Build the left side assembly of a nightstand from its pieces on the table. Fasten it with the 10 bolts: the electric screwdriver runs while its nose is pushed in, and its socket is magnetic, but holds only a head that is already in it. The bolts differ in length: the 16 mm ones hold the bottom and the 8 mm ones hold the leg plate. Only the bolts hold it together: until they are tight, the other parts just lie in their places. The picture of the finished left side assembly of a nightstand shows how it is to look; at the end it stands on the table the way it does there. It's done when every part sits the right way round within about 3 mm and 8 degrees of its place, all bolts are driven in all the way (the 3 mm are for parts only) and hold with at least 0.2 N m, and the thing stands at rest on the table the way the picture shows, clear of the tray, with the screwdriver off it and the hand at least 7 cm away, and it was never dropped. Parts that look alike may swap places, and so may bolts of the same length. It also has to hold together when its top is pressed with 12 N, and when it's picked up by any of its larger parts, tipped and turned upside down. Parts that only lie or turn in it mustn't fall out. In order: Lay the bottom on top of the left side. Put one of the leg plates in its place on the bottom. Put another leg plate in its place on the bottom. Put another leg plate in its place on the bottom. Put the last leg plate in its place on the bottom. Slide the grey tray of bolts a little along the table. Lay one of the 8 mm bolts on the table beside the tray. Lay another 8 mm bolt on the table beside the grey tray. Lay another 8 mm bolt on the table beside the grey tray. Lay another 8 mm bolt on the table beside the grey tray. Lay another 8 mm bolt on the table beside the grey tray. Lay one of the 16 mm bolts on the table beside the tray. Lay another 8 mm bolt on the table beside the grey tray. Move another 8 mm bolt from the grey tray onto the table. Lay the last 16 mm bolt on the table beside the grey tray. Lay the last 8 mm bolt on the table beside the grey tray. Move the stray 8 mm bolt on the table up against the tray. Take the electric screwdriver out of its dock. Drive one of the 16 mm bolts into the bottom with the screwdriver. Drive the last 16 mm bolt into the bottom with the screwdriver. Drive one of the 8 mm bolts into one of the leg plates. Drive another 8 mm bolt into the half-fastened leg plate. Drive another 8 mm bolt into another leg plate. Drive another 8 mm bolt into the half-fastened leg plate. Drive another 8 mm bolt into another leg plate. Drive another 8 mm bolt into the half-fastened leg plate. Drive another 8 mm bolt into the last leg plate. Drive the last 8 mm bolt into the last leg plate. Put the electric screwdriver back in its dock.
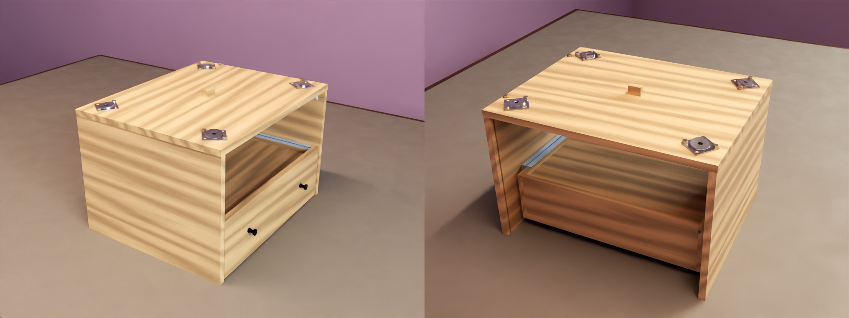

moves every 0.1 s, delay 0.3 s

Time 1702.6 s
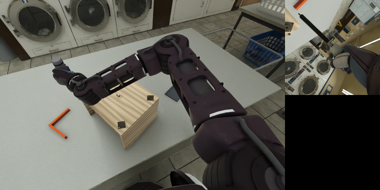C551 R429584353481508598403513480000t530553586i517530560m504528560r493525555l482524555e520552330 E474551

Rm501508488
Rl500509483
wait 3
Rm500508488
hold
Rr499511491
hold
Rm499508488
hold
hold
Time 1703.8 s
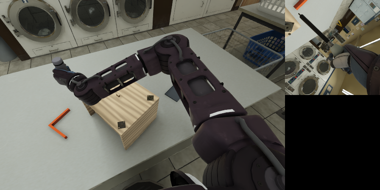C551 R429584353482508598403513481000t530553586i516530560m505528560r492525555l482524555e520552330 E474551

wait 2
R499499503
R499500510
R499500515e501498500
R499500515500500500500
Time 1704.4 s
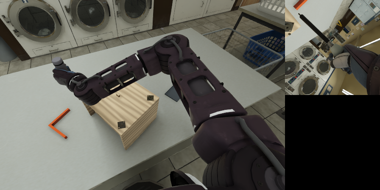C551 R429584353481508598403513480000t530553586i516530560m504528560r492525555l482524555e520552330 E474551

R499502512
R500504508500500500500l499509484
R500502504m500508488
hold
